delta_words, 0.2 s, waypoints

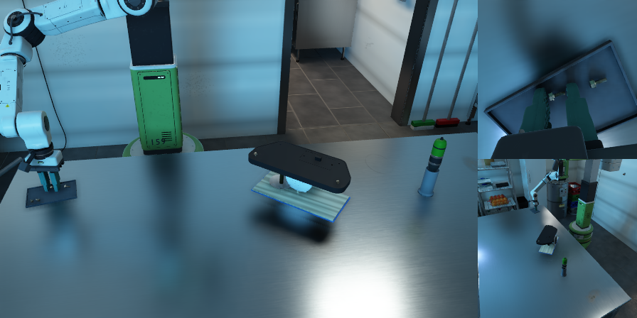R -590 828 1099, 0 100 0, 100 0 -1, 21. Base. Camera 844, 0 55 84, 100 0 0

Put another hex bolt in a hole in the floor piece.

R near 1 ccw 1 close 4 B500500500
